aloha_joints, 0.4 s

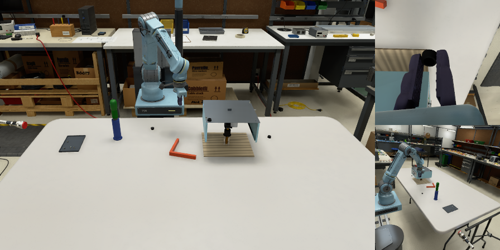R joints 0 26 29 105 -32 63 -83, 498 179 180, 0 0 -100, -98 -21 0, 18. Torso joints 430. Base. Camera 1882 163 811, -87 4 -49, 4 100 1
[-0.005, 0.446, 0.513, 1.826, -0.565, 1.107, -1.447, 0.25, 0.430, 0.000, 0.000, 0.000]

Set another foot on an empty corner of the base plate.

[-0.173, 0.525, 0.512, 1.575, -0.647, 1.324, -1.415, 0.00, 0.430, 0.000, 0.000, 0.000]
